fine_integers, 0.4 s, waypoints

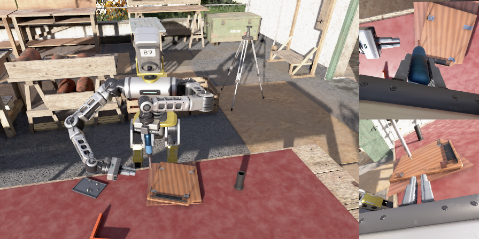R 448 -69 79, -2 97 -24, 99 -1 -14, 9. L 433 20 260, 0 1 -100, 19 98 1, 32. Base. Camera 1407 168 1005, -85 0 -53, 0 100 0
44759,-6884,7869,-14461,-12746,-9727,918,43331,1971,25982,2945,31264,117,3240,0,0,0

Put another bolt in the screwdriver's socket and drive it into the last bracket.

46199,-11028,7848,-19424,-7763,-4519,959,41316,10948,24989,1388,31437,170,2240,0,1,2
